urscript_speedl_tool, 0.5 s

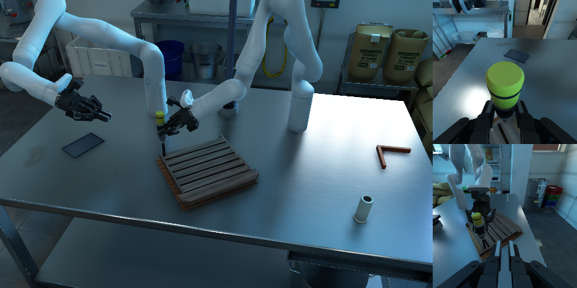R -382 640 984, 91 38 -17, -18 0 -98, 11. L -193 744 1051, -82 57 9, 11 0 99, 31. Camera 914, 0 61 79, 100 0 0

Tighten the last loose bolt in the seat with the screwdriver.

speedl(in_tool([0.000, 0.000, 0.000, 0.00, 0.00, 0.00]), a=5) # right
rq_move(222) # right
speedl(in_tool([-0.004, 0.001, 0.001, 0.00, 0.00, 0.00]), a=5) # left
rq_move(254) # left
